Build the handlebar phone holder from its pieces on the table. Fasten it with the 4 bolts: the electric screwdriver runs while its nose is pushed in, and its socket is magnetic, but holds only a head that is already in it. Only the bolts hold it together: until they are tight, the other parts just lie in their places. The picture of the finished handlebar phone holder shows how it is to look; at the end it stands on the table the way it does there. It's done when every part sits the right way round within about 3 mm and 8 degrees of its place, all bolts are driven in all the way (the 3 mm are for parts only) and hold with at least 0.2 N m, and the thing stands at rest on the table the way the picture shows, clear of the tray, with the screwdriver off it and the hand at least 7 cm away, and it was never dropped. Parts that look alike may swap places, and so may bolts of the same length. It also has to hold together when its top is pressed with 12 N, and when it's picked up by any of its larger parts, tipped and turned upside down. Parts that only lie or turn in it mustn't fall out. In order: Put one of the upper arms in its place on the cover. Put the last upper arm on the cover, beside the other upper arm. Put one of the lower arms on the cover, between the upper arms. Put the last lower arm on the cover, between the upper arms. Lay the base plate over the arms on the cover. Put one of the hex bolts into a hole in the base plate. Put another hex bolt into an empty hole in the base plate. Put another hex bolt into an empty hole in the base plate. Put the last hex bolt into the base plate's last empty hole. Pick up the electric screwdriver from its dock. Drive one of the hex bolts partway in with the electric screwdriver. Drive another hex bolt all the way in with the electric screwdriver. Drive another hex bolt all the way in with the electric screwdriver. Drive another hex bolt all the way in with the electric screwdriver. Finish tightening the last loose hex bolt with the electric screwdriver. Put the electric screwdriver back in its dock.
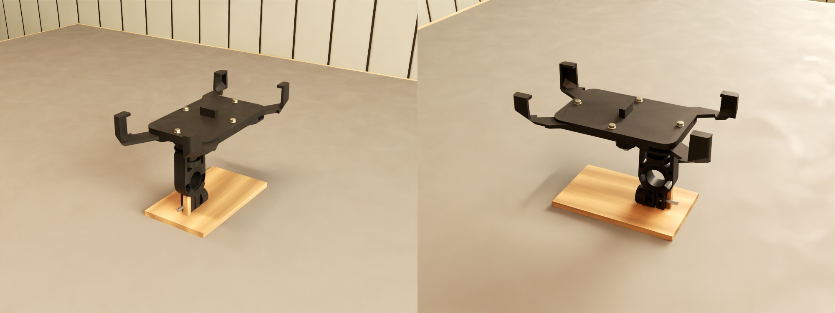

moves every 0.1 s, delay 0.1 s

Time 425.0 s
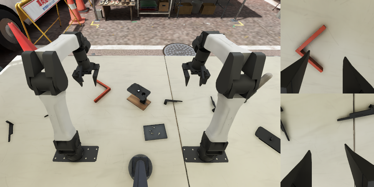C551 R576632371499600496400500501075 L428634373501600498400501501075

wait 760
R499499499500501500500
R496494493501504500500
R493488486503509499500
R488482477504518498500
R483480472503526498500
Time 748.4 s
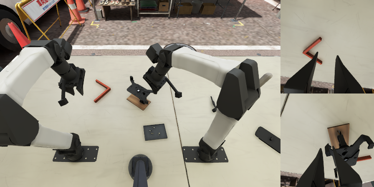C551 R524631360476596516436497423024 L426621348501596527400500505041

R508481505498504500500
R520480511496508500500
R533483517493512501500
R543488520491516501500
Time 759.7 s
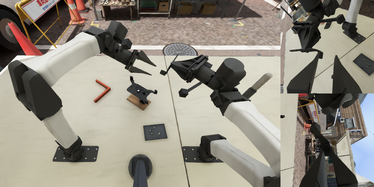C551 R531582356431494573497401489015 L515578342589539477455566440035

R494493486502496505500
L501500499499500500500
R499499497
hold
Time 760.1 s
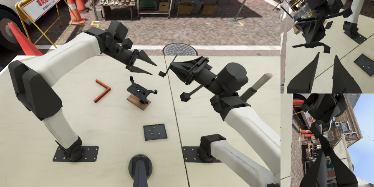C551 R530580353430490570501401487015 L515577342589539477456566439035

L501501499
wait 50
L502500499500500500500
L504501497
L508503496
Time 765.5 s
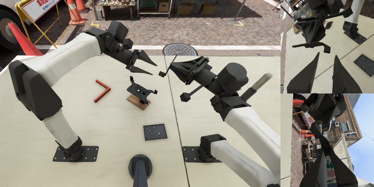C551 R530580353430490570501401487015 L516578342589539477456566439035

L512505496501499500500
L515505496501499500500
L514506496
L511505496500500500500
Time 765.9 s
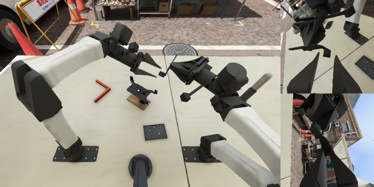C551 R530580353430490570501401487015 L521580340589539478456566439035

L508504498
L505503499
L503503500499500501500
L502503500
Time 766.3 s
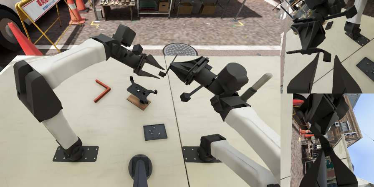C551 R530580353430490570501401487015 L523580340589539478456567440035

L502502500499500501466
hold
L501501501
hold
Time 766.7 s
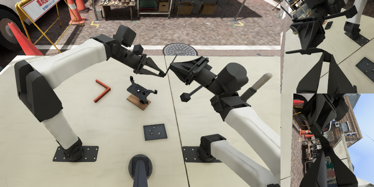C551 R530580353429490570501401487015 L523581340589539477456566439016

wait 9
R500500499500500501520
hold
R499500499
hold
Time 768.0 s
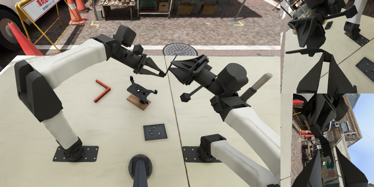C551 R530580353430490570502401487035 L523581340589539477456566439016

R502501498
R506502496
R510503491500500500500
R515503487499501500500
R516504485
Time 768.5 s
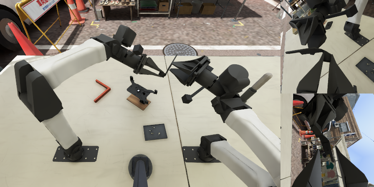C551 R533580351430489570502401487035 L523581340589539477456566439016

R513503487
R508503491
hold
hold
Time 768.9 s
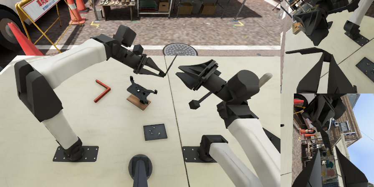C551 R537581346430490571501401487035 L523581340589539477456566439016

R501502499
hold
hold
hold
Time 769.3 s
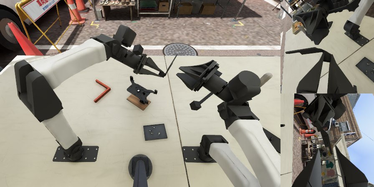C551 R537581346430490571501401487035 L523581340589539477456566439016

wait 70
R500501500 L501502501
R505502506499503499500 L499506503504499502500
R511503512499507496500 L496511506509499503500
R522507523498513492500 L493521510518500505500
R533513532496518488500 L490531514526501507500
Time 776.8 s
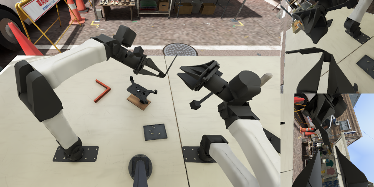C551 R540582349434493575497401489035 L522583341588543481455569444016

R542519536494521485500 L487538517531503510500
R547522534492521484489 L483541520533505513500
R551522529491520483500 L478539521534507515500
R554523525490519483500 L474539521532509516500
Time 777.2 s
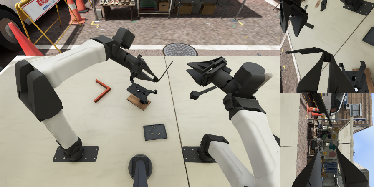C551 R553588361454508588479402498031 L518595347582556496445579473016

R556525521488517484500 L470537521530510518500
R557526517487516484500 L466534521528511520500
R557527511486515485500 L463531522527513521500
R557529506485513485500 L460528521526515522500
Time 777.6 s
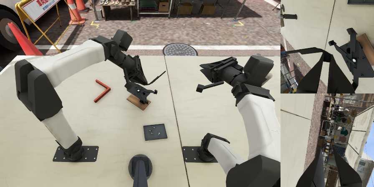C551 R577599369482532593460411523024 L506611356566574515425564517016

R556529499484511486500 L458525519524516524500
R556529494483510487500 L456522517521517525500
R555529489482509488500 L456517515519518525500
R554530486481508489500 L457513515517518525500
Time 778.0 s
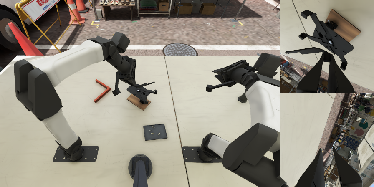C551 R598610369503553585451427547024 L490620363545585527418528549016

R551531483481506490500 L464510513513515520500
R551532479480505491500 L473508511509510515500
R549531475480503493500 L483507508505505508500
R549529471479502494500 L491507506
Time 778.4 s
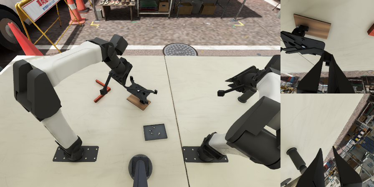C551 R617622362516571568447448567024 L478624368529590534424500565016

R547527467479501496500 L495507504
R545527463479501498500 L496505502
R543526460479500500500
R542525458479498501500 L499500501
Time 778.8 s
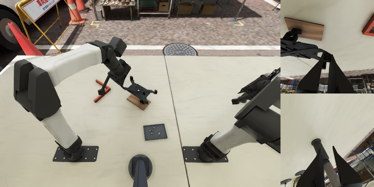C551 R632631351520585549446467578024 L476627369528590534425498566016

R539522456480497503500
R535520454480496505500
R532519451481495507500
R530520449482494508500
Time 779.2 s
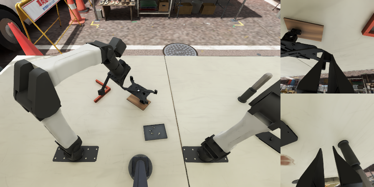C551 R648641332514596523444489582024 L476627369528590534425498566016

R527519447483494510500
R524517447485494511500
R518514455488495510500
R512512465492496508500
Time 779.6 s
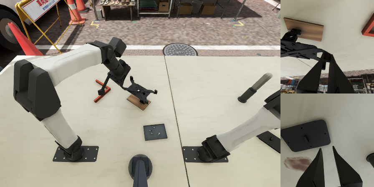C551 R656647315502600505439497579024 L476627369528590534425498566016

R506510478495498505500
R503509489
R502507494
R502506497
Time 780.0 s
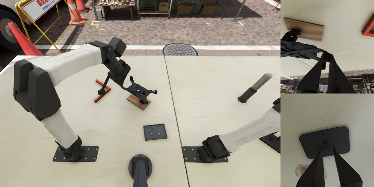C551 R659651306495600498437499577024 L476627369528590534425498566016

R501505497500501501500
hold
hold
hold
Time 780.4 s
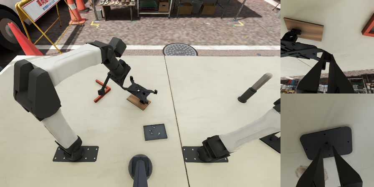C551 R660651305495600498437498578024 L476627369528590534425498566016

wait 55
L500501501500499500500
L501504500499499500500
L501508500
L501510501499499500500
L501510502
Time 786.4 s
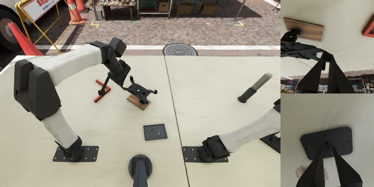C551 R660651305495600498437498578024 L476628369528590534424499565016

L501507504
L501504504501500499500
L502501505
L501500505501500499500
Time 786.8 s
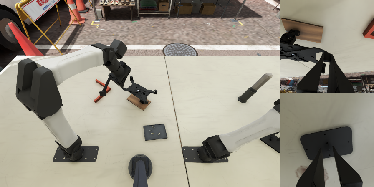C551 R660651305495600498437498578024 L477630370528590534424499565016

L501499505
L502499505502499500500
L503498504
L502498505502499500500
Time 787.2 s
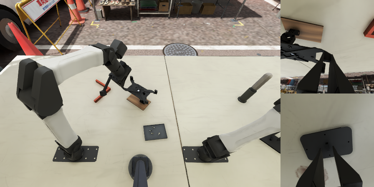C551 R660651305495600498437498578024 L477630370528590534424499565016

L501498505502499501500
L500499504
L499501502501499501500
L498503500499499501500
L497504496498499501500
L497504496
L496504498499499501500
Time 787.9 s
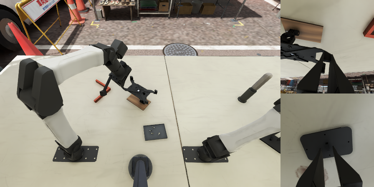C551 R660651305495600498437498578024 L477630370527590534424499565016

L497503500
L498503502500499500500
L498502503
hold
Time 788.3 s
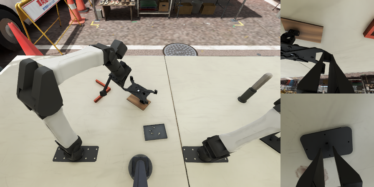C551 R660651305495600498437498578024 L476631370528590534424499565016

L498502502501499501500
hold
hold
L497502503
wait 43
L499501501
L501500500500500500516
L500500500
hold
hold
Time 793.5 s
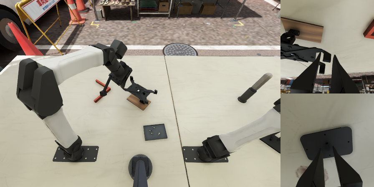C551 R660651305495600498437498578024 L477631370528590534424499565032

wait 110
L500499500
L500495500500500500500
L498489500
L495481500500498500500
L488476499500496500500
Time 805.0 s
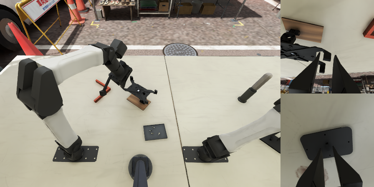C551 R660652305495600498437498578024 L476629370528590534424499565032

L474473497499492501500
L461474494498488501500
L451478490497485502500
L446483486496483502509
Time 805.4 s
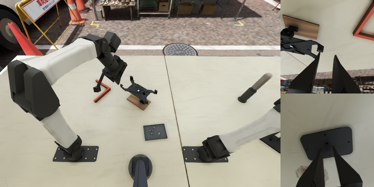C551 R660652305495600498437498578024 L465620369522591534417500555032

L445486482496482502500
L447490478496481502500
L449497473495480502500
L451504470494480501500
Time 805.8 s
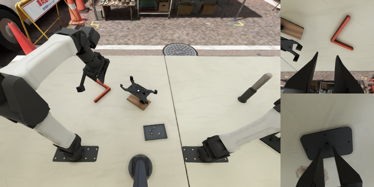C551 R660652305495600498437498578024 L445615362512593534406499534041

L454511468494481501500
L459514469495482501500
L471513474496486501500
L482510482498490500500
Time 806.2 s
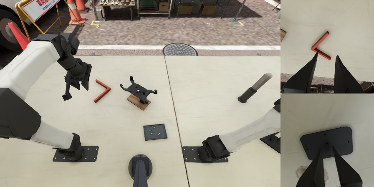C551 R660652305495600498437498578024 L430618352503596529401500513041

L491506490
hold
hold
hold
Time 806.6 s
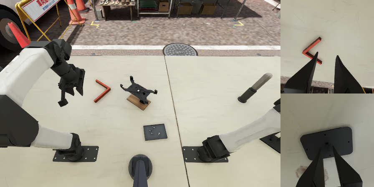C551 R660652305495600498437498578024 L425621347501596527400500505041

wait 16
R499504501500499500500
R499508502
R500512502500499500500
R502513503
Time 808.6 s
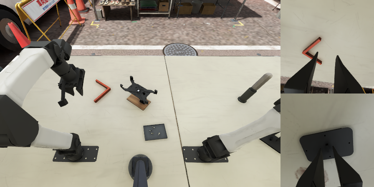C551 R660653306495600498437498577024 L425621348501596527400500505041

R501511503
R500509502
hold
hold
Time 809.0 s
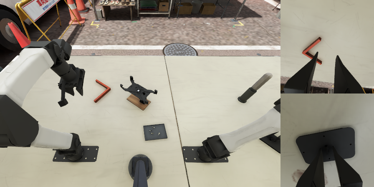C551 R660656306496600498436499577024 L425621347501596527400500505041

R499503500
R499503500500499501476
hold
hold
hold
